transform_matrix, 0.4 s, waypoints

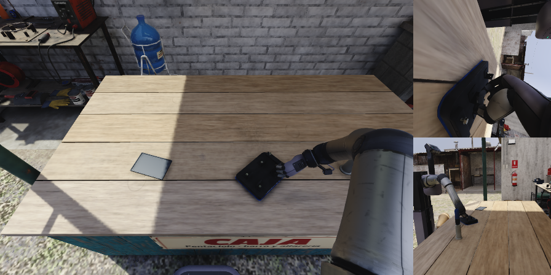R 484 -277 42, 48 41 -78, -65 76 0, 0, tips 14 34 90, 16 45 92, 5 37 56, -8 35 50. Base. Head 0 50. Camera 128 -2 662, 64 0 -77, 0 -100 0
matrix: -0.590 -0.649 0.480 0.484 -0.505 0.761 0.408 -0.277 -0.630 -0.002 -0.776 0.042; gripper: 0.000; thumb: 0.014 0.034 0.090; index: 0.016 0.045 0.092; middle: 0.005 0.037 0.056; ring: -0.008 0.035 0.050
base: 0.000 0.000 0.000
head: -0.001 0.871

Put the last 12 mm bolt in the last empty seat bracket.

matrix: -0.466 -0.647 0.604 0.481 -0.395 0.762 0.513 -0.270 -0.792 0.000 -0.611 0.035; thumb: 0.015 0.036 0.088; index: 0.016 0.042 0.090; middle: 0.005 0.037 0.055; ring: -0.009 0.035 0.049
